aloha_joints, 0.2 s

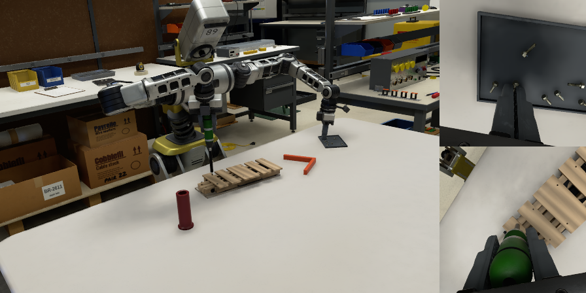R joints 104 54 -85 126 -60 92 -63, 296 -148 975, -18 17 -97, 68 74 0, 31. L joints 54 94 -75 100 94 -74 -131, 305 494 776, -9 -9 -99, 70 -71 0, 1. Torso joints 326. Base. Camera 1396 -961 1398, -74 58 -34, 63 77 -7
[0.948, 1.638, -1.306, 1.738, 1.646, -1.289, -2.290, 0.01, 1.822, 0.942, -1.481, 2.193, -1.049, 1.605, -1.099, 0.28, 0.326, 0.000, 0.000, 0.000]

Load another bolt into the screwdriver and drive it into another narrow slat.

[0.947, 1.637, -1.307, 1.736, 1.648, -1.286, -2.291, 0.00, 1.817, 0.943, -1.480, 2.181, -1.049, 1.611, -1.112, 0.19, 0.326, 0.000, 0.000, 0.000]
